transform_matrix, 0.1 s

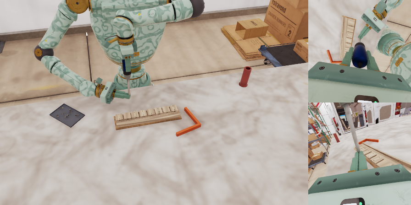R 400 -76 844, 41 91 -6, 91 -41 -1, 1. L 405 -67 1024, -1 -1 -100, -100 -1 1, 37. Base. Camera 1365 -165 1711, -71 16 -69, 22 98 0
right matrix: 0.029 0.910 0.413 0.400 0.049 -0.414 0.909 -0.076 0.998 -0.006 -0.056 0.844; gripper: 0.001
left matrix: 0.007 -1.000 -0.006 0.405 -1.000 -0.007 -0.008 -0.067 0.008 0.006 -1.000 1.024; gripper: 0.037
base: 0.000 0.000 0.000

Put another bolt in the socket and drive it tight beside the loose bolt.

right matrix: 0.027 0.910 0.413 0.400 0.044 -0.414 0.909 -0.076 0.999 -0.007 -0.052 0.845; gripper: 0.000
left matrix: 0.006 -1.000 -0.003 0.405 -1.000 -0.006 -0.004 -0.066 0.004 0.004 -1.000 1.023; gripper: 0.027
